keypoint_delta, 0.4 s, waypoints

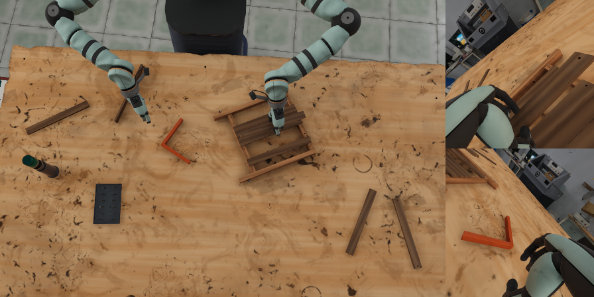R -272 1379 487, 9 100 0, 33 -3 -94, 21, tips 14 16 91, 14 63 92, 5 37 62. L 190 1372 441, -9 100 4, -35 -6 93, 12, tips 14 -22 90, 15 -57 91, 5 -37 53. Base. Camera 1466, 1 97 25, 100 -1 0

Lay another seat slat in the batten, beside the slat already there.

R500500500499500504502500495t500500500i500500500m500500500 L507537484510503468500498491t501489495i501509497m500500500 B500500500
